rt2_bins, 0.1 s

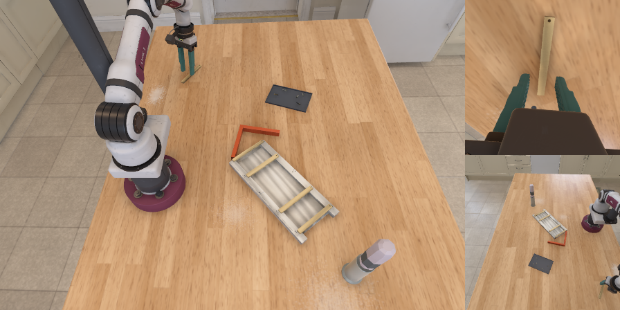R 35 489 793, -9 -15 -98, 86 -52 0, 34. Camera 282 -392 1489, -7 57 -82, 100 3 -6

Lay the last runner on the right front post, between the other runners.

0 130 130 124 128 128 128 178
